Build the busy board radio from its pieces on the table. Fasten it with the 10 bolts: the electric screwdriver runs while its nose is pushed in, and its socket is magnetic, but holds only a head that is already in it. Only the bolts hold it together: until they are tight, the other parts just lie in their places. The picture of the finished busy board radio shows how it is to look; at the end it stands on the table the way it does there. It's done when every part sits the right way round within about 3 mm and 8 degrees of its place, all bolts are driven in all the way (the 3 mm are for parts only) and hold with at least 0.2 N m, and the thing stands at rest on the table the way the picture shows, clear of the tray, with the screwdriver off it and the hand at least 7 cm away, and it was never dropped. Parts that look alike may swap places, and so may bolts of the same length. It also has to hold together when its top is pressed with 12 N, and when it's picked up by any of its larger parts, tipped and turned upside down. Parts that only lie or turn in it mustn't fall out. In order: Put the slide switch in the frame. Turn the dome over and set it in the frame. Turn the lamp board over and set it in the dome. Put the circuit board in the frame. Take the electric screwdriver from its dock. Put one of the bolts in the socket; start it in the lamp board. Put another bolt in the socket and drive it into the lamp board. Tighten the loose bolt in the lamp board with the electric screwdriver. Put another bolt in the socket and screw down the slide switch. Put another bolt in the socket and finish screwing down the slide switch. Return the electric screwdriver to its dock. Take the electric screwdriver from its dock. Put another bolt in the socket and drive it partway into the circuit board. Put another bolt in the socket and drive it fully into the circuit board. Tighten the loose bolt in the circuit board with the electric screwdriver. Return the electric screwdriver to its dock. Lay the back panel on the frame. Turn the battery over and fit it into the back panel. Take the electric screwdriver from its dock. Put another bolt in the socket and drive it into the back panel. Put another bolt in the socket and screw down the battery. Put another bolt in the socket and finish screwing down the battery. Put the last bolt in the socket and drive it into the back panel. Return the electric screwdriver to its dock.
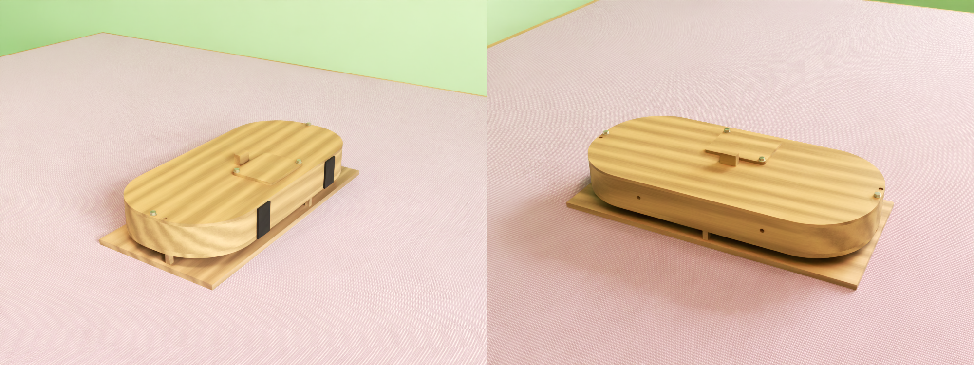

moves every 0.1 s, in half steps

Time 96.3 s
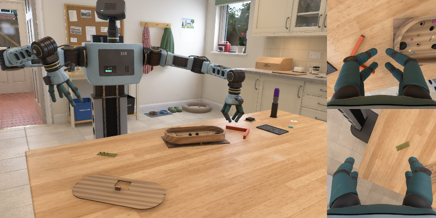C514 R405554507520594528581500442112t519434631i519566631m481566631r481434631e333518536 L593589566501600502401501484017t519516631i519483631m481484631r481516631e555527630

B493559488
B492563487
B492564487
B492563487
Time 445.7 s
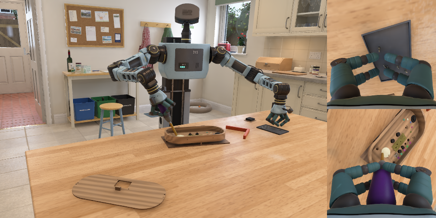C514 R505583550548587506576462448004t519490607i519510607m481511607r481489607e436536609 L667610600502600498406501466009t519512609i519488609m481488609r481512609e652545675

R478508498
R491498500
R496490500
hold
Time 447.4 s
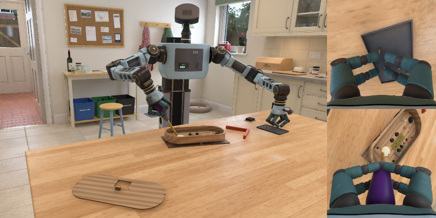C514 R503581550549587506576461448004t519490607i519510607m481511607r481489607e434535610 L668612600502600498406501467009t519512609i519488609m481488609r481512609e652546675

R550452504498500545500 L505530504
R567444508496500555500 L503526505
R576444512497500559500 L502518503
R581446521496504558500 L500514504
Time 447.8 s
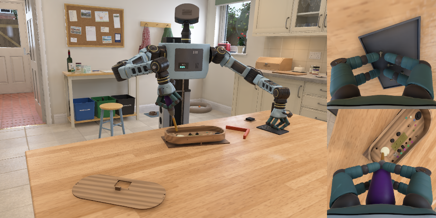C514 R512573551522597505584483449004t519490607i519510607m481511607r481489607e447535600 L668616600502600498405501468009t519512609i519488609m481490607r481511608e651547675

R587452536497506548500e603470438 Lm500497503
R596460552496510534500e586454449 L499512503t500495500i500505500m500502503r500496501
R598468569497512520500e568446462
R599476578499516510500e559452471
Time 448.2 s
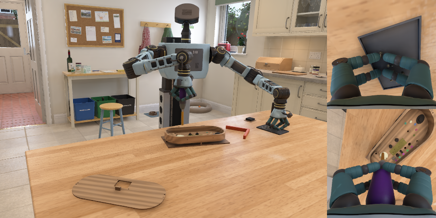C514 R525567557500600502584501445003t519490607i519510607m481511607r481489607e462529590 L668616600502600498405501468004t519510608i519490608m481492606r481509608e651547675

R600484584501518502500 Lt500496501i500504501m500503503r500497502
R602488587502518499500e565474482 L502508503t500500501i500500501m500499501r500501501
R603488589502518499500e571476483 L503506505t500497498i500506496m500505497r500495497
R603486589502518499500 L503504505t500497498i500505496m500505497
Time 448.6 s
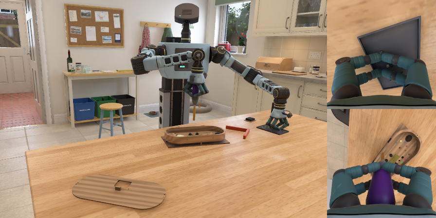C514 R545564573498600502577503436003t519490607i519510607m481511607r481489607e473523587 L668616600502600498405501468000t519506608i519494608m481494607r481507607e651547675

R602484587502518499500e585484491 L503502505t500499499i500503498m500502499r500497499
R601482586501518497500e588474497 L502498503t500499500i500501500
R598484585501518497500 L502498503m500502500r500497499
R598486585501518497500 Li500502499m500503499r500496498
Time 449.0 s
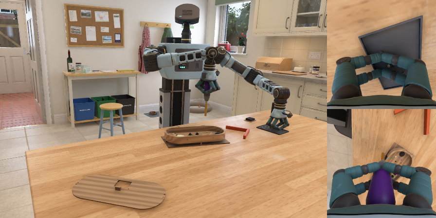C514 R560562585498600502570503429003t519490607i519510607m481511607r481489607e488519586 L669616601501600498405501468000t519506607i519495607m481495607r481507607e651547675

R598486585502518499500 L500498504t500498499i500503498r500495498
R598486585501518497500e601488524 Li500504497m500504498r500494497
R597486583501518497500 L499496503t500497498
R595488587501516497500 Li500505497m500505497r500493496
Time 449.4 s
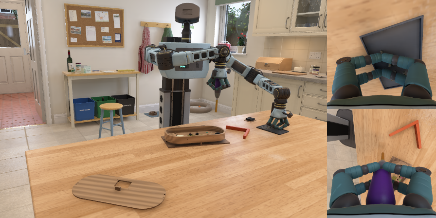C514 R579560601498600503561503421003t519490607i519510607m481511607r481489607e506517589 L669616601501600498405501468000t519505608i519495607m481495607r481506608e651546675

R593488588501516497500r501513489 L497494502t500496497i500506496m500506496r500492495
R590486587501516497500 L497490502m500507496
R581486578501516497500 L498484501t500495497i500507495m500508495r500491494
R568486567501514497500 L498480501m500508494
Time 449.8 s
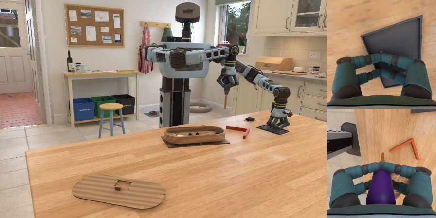C514 R595558615498600503553504415003t519490607i519510607m481511607r481489607e522516598 L669615601501600498405501468000t519505608i519495607m481495608r481506608e651546675

R548490549501510497500 L497474499t500495496i500508494m500509493r500490493
R529492532 L497472502t500494495i500509493r500490492
R513494515 L497476502m500510492
R504496507 L496482500i500510492r500489491
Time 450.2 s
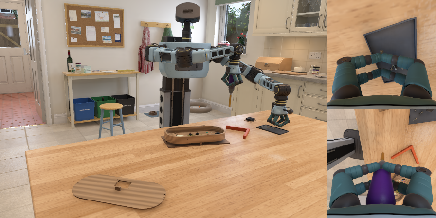C514 R602557622499600504549504413003t519490607i519510607m481511607r481489607e529515603 L669611601502600498405501468000t519505608i519495608m481495608r481505608e652544676

R499498503501500497500 Lt500493495m500511492
Ri501489492 Lt500493494i500511491m500511491r500488490
Ri501489492 Lm500512490
R497496502i501489492 Li500512490r500487489
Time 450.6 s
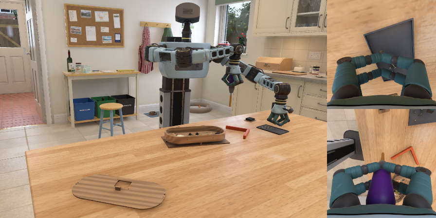C514 R603557622499600504549504413003t519490607i519510607m481511607r481489607e529515603 L669610601501600498405501468000t519505608i519496608m481495608r481505608e652544676

Ri501489492 Lt500493494
Ri501489492 Li500511491r500488490
Ri501489492 Li500510492m500511491
Ri501489492 Lt500495496i500507494m500508493r500491493
Ri501489492 Lt500497498i500504497m500506496r500494496
Ri501489492 Lt500499500i500501499m500503499r500497498
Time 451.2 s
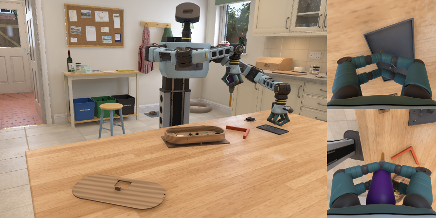C514 R603557622500600504549504413003t519490607i519510607m481511607r481489607e529515603 L669610601501600498405501468000t519505608i519496608m481495608r481505608e652544676

Ri501489492 Lm500503499
Ri501489492 Lm500503498
Ri501489492 Lt500499499i500502498
Ri501489492 Lt500498499i500504498m500505497r500495497
Ri501489492 Lt500497498i500504497m500506496r500494496
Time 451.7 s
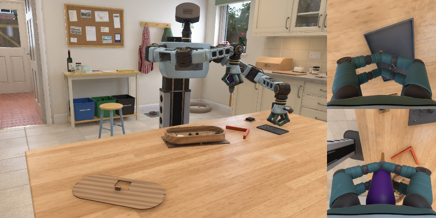C514 R603557622500600504549504413003t519490607i519510607m481511607r481489607e529515603 L669610601501600498405501468000t519505608i519495608m481494609r481506609e652544676

Ri501489492m501487489r501513489 Li500505497
Ri501489492r501513489 Lm500506496r500493495
Ri501489492r501513489 Lt500499499i500502499m500504498r500496497
Ri501489492m501487490r501513489
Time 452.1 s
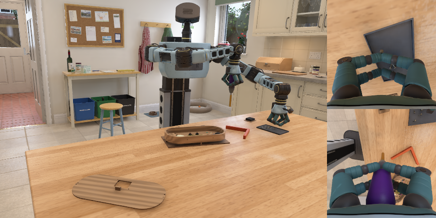C514 R603557622500600504549504413003t519490607i519510607m481511607r481489607e529515603 L669610601501600498405501468000t519504608i519496608m481495609r481506609e652544676

Ri501489492m501487490r501513489
Ri501489492m501487490r501513489
Ri501489492r501513489
Ri501489492m501487490r501513489
Ri501489492m501487490r501513489 Li500502499
Ri501489492m501487490r501513489
Ri501489492m501487490r501513489
Ri501489492m501487490r501513489
Ri501489492m501487490r501513489
Ri501489492m501487490r501513489
Ri501489492m501487490r501513489
Ri501489492m501487490r501513489
Ri501489492m501487490r501513489
Ri501489492m501487490r501513489
Ri501489492m501487490r501513489
Ri501489492m501487490r501513489
Ri501489492m501487490r501513489
Ri501489492m501487490r501513489
Ri501489492m501487490r501513489
Ri501489492m501487490r501513489
Ri501489492m501487490r501513489
Ri501489492m501487490r501513489
Ri501489492m501487490r501513489
Ri501489492m501487490r501513489
R496498500i501489492m501487490r501513489 L497496504498502501500
R496500500501496497500i501489492m501487490r501513489e495494496 L494496506498504501500
R493502499502490495500i501489492m501487490r501513489e487488489 L489494509497508504500
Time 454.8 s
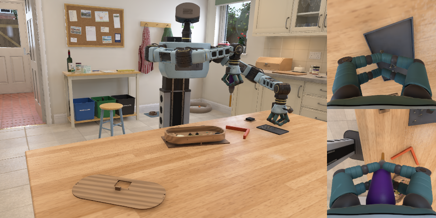C514 R602558622500600504550504414003t519490607i519510607m481511607r481489607e529515603 L668610601501600497405500470000t519504608i519496608m481495609r481506609e653544677

R490504499504484491500i501489492m501487490r501513489 L484494512497512506500
R486506496504478486500i501489492m501487490r501513489 L478492517493518508500
R483508491505472484500i501489492m501487490r501513489 L473494522492524511500
R482508489505466481500i501489492m501487490r501513489 L464494525489530513500
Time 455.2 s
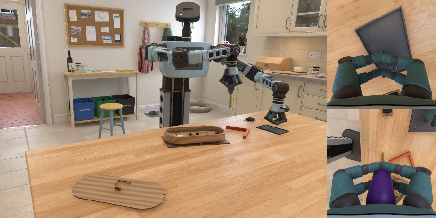C514 R601559621506600506560501420003t519490607i519510607m481511607r481489607e524515599 L665609603496600494402495479000t519504608i519496608m481495609r481506609e654543681

R481510487506460478500i501489492m501487490r501513489 L459496530488534516500
R480514488507456475500i501489492m501487490r501513489 L454498533486538515500
R479514487505454472500r501513489 L452498534484538516500
R478514485504454470500r501513489 L450500533484540516500
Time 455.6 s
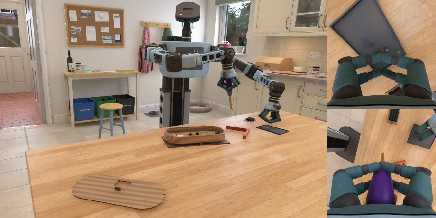C514 R598562619520597514579492440003t519490607i519510607m481511607r481489607e515520594 L657609609485598487401485503000t519504608i519496608m481495609r481506609e656541689

R478514485502454471500r501513489 L447500532484540516500
R478514485499454470500r501512489 L446498530481540515500
R481514486498456469500r501512489 L447498528481538515500
R481514486498456467500i501489491r501512489 L447496528478538514500
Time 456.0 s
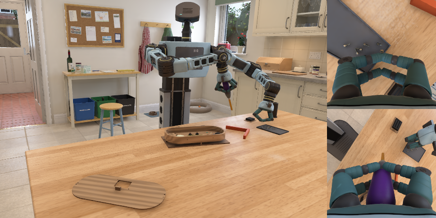C514 R595564616533592521590477463003t519490607i519510607m481511607r481489607e505526591 L648609613473595482406479528000t519504608i519496608m481495609r481506609e657539697

R479514487496458468500i501489491r501512489 L445496529478538514500
R479514487493458467500i501489491r501512489 L446496530476538514500
R479516487493458467500i501489492m501487490 L447496532475536512500
R481516486492460465500i501489492m501487490 L448496529475536512500
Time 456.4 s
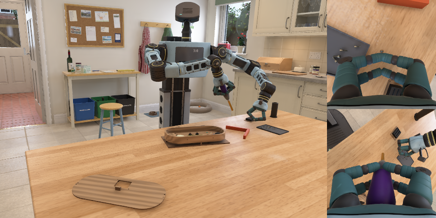C514 R592567613544586527590458488003t519490607i519510607m481511607r481489607e494532590 L639608618462589476417478551000t519504608i519496608m481495609r481506609e658535703

R481516486489460465500m501487490r501512490 L448496527472536511500
R484516488489464465500m501487490r501512490 L447498525472536511500t500498499i500502498m500504497r500495497
R487516489490468469500m501487490r501512490 L450498526471534509500i500503498m500505497
R492518493492474473500m501487490r501512490 L449496524471532509500m500506496r500494496
